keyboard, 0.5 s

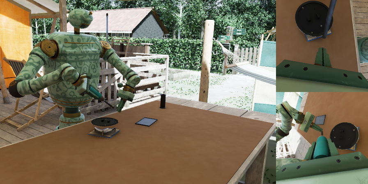R -224 304 1387, 62 62 48, 9 55 -83, 37. L -102 420 1490, -38 88 -30, -61 0 79, 2. Base. Camera 522, 1 20 98, 100 -3 0

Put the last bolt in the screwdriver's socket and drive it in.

R> f6 w1 i1 l2 x10 L> x2
